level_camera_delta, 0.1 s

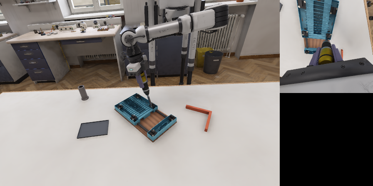R -14 384 617, 19 98 -2, 46 -8 89, 34. Base. Camera 573, -5 58 81, 100 8 0

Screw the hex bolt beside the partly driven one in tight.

R499505500500500499490 B500500500
